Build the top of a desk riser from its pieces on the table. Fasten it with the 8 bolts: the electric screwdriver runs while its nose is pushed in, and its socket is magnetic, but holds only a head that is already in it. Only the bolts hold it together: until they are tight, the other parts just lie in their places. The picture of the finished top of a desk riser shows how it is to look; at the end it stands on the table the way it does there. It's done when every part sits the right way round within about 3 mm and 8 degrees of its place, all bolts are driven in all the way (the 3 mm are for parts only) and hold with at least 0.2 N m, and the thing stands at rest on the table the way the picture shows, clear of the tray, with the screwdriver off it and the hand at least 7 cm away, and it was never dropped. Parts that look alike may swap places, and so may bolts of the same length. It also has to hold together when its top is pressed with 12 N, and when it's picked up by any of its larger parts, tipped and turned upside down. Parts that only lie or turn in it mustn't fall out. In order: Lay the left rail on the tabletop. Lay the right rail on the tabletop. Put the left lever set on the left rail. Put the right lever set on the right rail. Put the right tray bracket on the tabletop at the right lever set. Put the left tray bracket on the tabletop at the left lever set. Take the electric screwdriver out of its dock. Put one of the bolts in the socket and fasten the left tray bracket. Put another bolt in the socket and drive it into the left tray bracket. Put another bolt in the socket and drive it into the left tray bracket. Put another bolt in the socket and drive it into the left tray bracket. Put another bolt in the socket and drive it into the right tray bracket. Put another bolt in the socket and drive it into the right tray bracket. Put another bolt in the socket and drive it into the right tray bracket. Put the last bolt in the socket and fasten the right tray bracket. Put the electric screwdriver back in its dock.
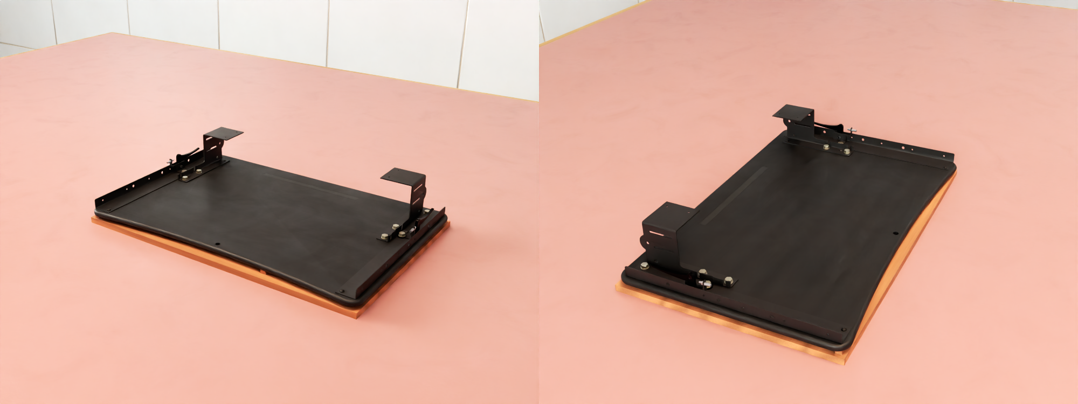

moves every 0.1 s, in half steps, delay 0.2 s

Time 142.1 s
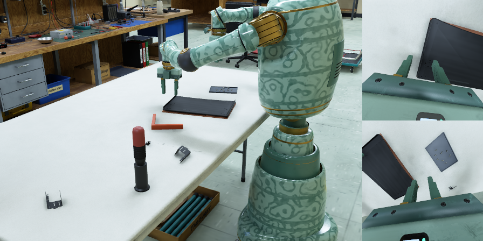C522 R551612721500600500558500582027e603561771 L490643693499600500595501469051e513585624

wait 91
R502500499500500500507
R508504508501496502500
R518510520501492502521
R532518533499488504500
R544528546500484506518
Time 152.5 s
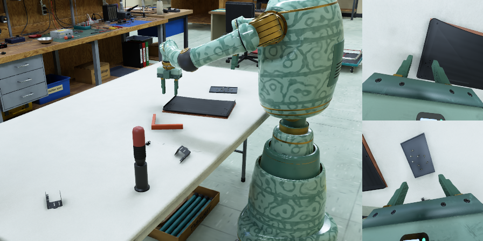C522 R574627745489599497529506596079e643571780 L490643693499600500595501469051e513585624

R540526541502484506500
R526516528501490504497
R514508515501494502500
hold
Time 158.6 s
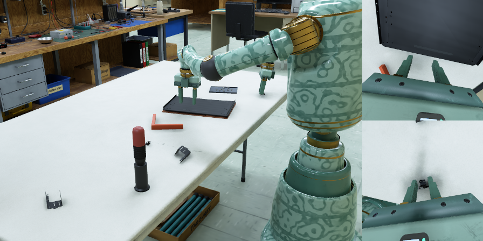C522 R607656724483599496511506599028e681575743 L511643660499600499595501469051e534585590

hold
hold
hold
R500500500
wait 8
R500498500500500500473
hold
hold
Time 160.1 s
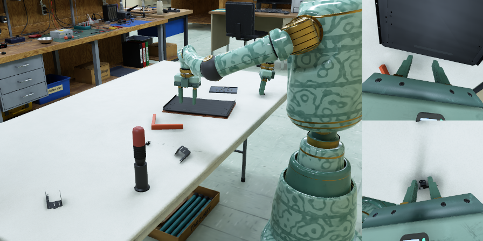C522 R607656724483599496511506599028e681576743 L511643660499600499595501469051e534585590

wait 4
R502494499
R502488499
R502478499
R499468498
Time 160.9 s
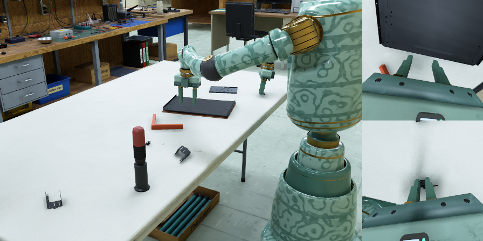C522 R607656724483599496511506599014e681575743 L511643660499600499595501469051e534585590

R499464498
R500462500500502500500
R502468499
R501478502
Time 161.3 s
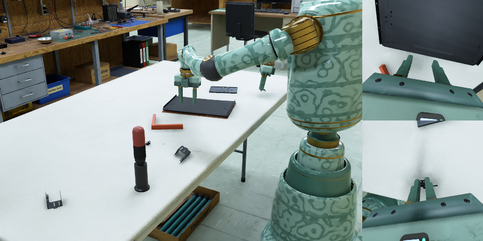C522 R607650724483599496511506599014e682573744 L511643660499600499595501469051e534585590

R500488500
hold
hold
hold
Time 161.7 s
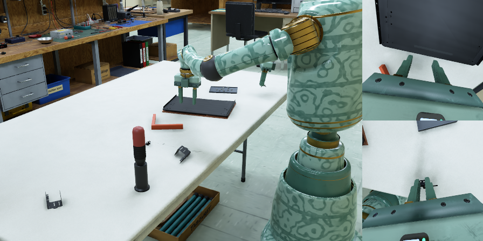C522 R607645724483599496512506599014e683571744 L511643660499600499595501469051e534585590

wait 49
L502498499500500500497
R495498495496504501500 L504496499504506501500
R484494488492508500500 L508492500509514504493
R469492477485514500500 L516486500516524506500
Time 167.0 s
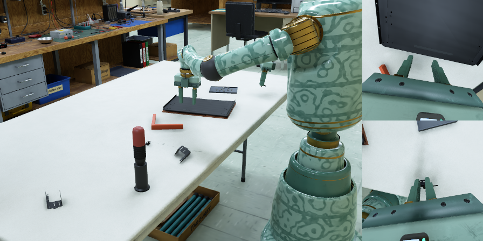C522 R607645724483599496512506599014e683571744 L512643660499600499595501469048e534585590

R459490470480520501500 L523482500522534506493
R446486461473526501500 L527478499527540509500
R438484457471528500500 L529476498528544511492
R434484456468530498500 L529474500529544515500
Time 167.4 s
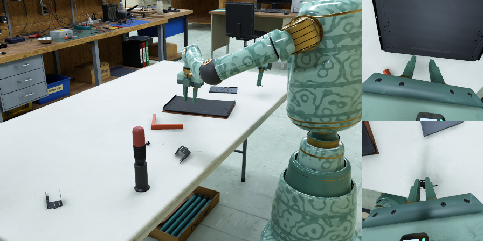C522 R601644720482598488522516596014e679573744 L515641660496599511588508454034e533587582

R434484456466530497500 L529474500528544517492
R435484453465530495500 L531474500528544519500
R435484453465530495500 L532472502529542521497
R433482454467530493500 L532472502527540524500
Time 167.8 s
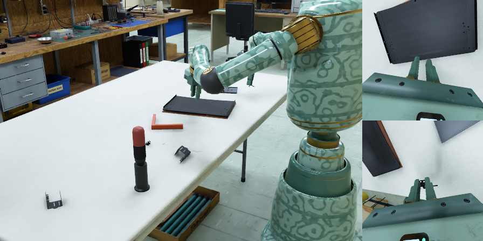C522 R589641711480594472540534585014e668578744 L520636660493595530571526434018e533591569

R434480456466528491500 L532472502528540527500
R434482456466526491500e445512488 L531472500529538529500
R436484455466526489500 L531468498527536532500
R436482455465526487500 L531468498526536534500
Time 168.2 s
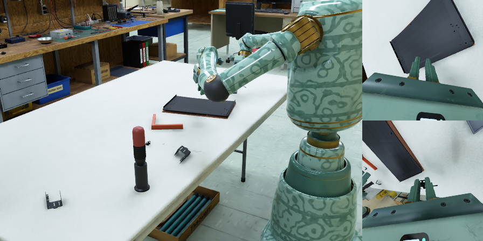C522 R574637701476585454559550563014e656583742 L527630660491585551541550424015e536594558

R436482455465524485500 L531470498526534534500
R434480456465524485500 L531470498527532536500
R436480455464522483500 L529470498527528538500
R436482455464522483500 L528474503525526539500
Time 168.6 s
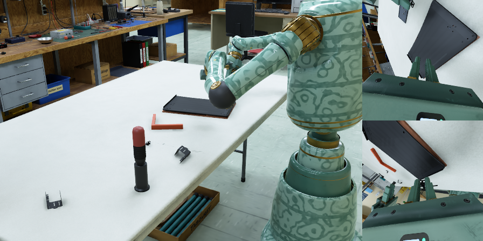C522 R558633690474572436576557533014e644586738 L534623659488568572501573431015e539597548

R436482457464520483500 L525482508522522535500
R442484462468516482500 L519492517516516527500
R450484470473514485500 L509502526511510516500
R462486475478510489500 L504508528
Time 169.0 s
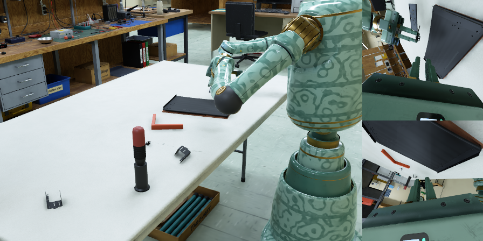C522 R544628681472556422586551505014e632590731 L540618660487551585468579448015e543599541

R475490484486506494500 L500510523502500501500
R487494491493504496500 L499506513
L499502504500500500500
hold
